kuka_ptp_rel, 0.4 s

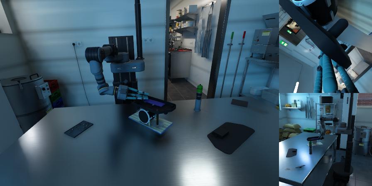R joints 28 -20 82 120 63 88 -139, 436 178 138, 2 97 -24, 0 -24 -97, 23. Torso joints 817. Base. Camera 1294 107 512, -93 3 -37, 5 100 -5

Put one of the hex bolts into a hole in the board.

PTP_REL {A1 0.13, A2 0.00, A3 -2.63, A4 1.40, A5 -0.47, A6 0.00, A7 1.26}
GRIP(17.1)
